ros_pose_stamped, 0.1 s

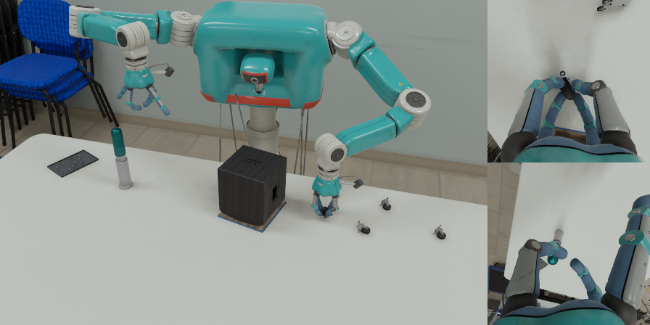R 403 -294 1060, 1 0 -100, 91 -42 1, 11, tips 0 -12 111, 97 0 108, 0 13 111, -96 0 108. L 435 255 784, 0 0 -100, 71 70 0, 17, tips 0 15 124, 18 0 124, 0 -15 124, -18 0 124. Base. Camera 1586 237 1693, -82 -16 -55, -19 98 -1
right_pose: {position: {x: 0.4034, y: -0.2937, z: 1.0603}, orientation: {x: 0.842, y: 0.540, z: 0.004, w: 0.001}}
right_gripper: {position: 0.0110}
right_thumb: {thumb_x: 0.0000, thumb_y: -0.0118, thumb_z: 0.1109}
right_index: {index_x: 0.0967, index_y: 0.0000, index_z: 0.1081}
right_middle: {middle_x: 0.0000, middle_y: 0.0126, middle_z: 0.1112}
right_ring: {ring_x: -0.0964, ring_y: 0.0000, ring_z: 0.1083}
left_pose: {position: {x: 0.4349, y: 0.2554, z: 0.7837}, orientation: {x: -0.387, y: -0.922, z: -0.002, w: 0.001}}
left_gripper: {position: 0.0166}
left_thumb: {thumb_x: 0.0000, thumb_y: 0.0154, thumb_z: 0.1240}
left_index: {index_x: 0.0182, index_y: 0.0000, index_z: 0.1241}
left_middle: {middle_x: 0.0000, middle_y: -0.0146, middle_z: 0.1239}
left_ring: {ring_x: -0.0177, ring_y: 0.0000, ring_z: 0.1240}
base: {forward: 0.0000, left: 0.0000, turn_left: 0.000}

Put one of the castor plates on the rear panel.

right_gripper: {position: 0.0112}
right_thumb: {thumb_x: 0.0000, thumb_y: -0.0120, thumb_z: 0.1110}
right_index: {index_x: 0.0965, index_y: 0.0000, index_z: 0.1079}
right_middle: {middle_x: 0.0000, middle_y: 0.0127, middle_z: 0.1109}
right_ring: {ring_x: -0.0966, ring_y: 0.0000, ring_z: 0.1088}
left_pose: {position: {x: 0.4346, y: 0.2552, z: 0.7833}, orientation: {x: -0.387, y: -0.922, z: -0.002, w: 0.001}}
left_gripper: {position: 0.0016}
left_thumb: {thumb_x: 0.0000, thumb_y: 0.0094, thumb_z: 0.1220}
left_index: {index_x: 0.0092, index_y: 0.0000, index_z: 0.1211}
left_middle: {middle_x: 0.0000, middle_y: -0.0086, middle_z: 0.1209}
left_ring: {ring_x: -0.0077, ring_y: 0.0000, ring_z: 0.1210}
base: {forward: 0.0001, left: 0.0000, turn_left: 0.000}
